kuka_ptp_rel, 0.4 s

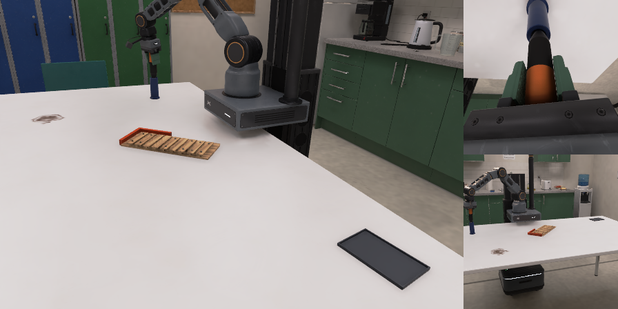R joints 61 38 83 -10 61 -73, 286 -475 180, -14 -5 -99, 29 -96 1, 33. Torso joints 480. Base. Camera 726 1208 469, -42 -81 -41, -89 45 3

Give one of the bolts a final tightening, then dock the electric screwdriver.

PTP_REL {A1 -0.04, A2 0.47, A3 0.09, A4 -0.05, A5 -0.54, A6 0.14}
GRIP(0.0)
